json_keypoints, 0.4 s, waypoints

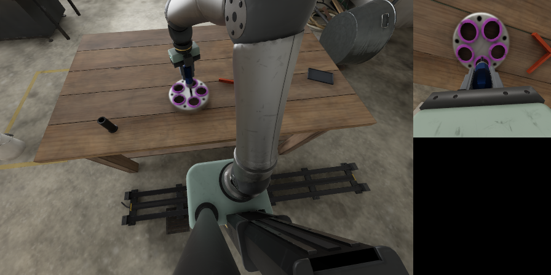R 503 158 180, 0 -1 -100, 34 -94 1, 33. Base. Camera -10 142 631, 40 -5 -91, -13 -99 0
{"arm": {"points": [502.6, 159.5, 299.5, 493.9, 183.4, 179.3, 512.0, 133.4, 179.8]}, "base": [0.0, 0.0, 0.000]}

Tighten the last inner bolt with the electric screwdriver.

{"arm": {"points": [503.0, 159.7, 290.5, 496.2, 179.5, 170.4, 510.9, 138.9, 170.6]}, "base": [0.0, -0.2, 0.000]}
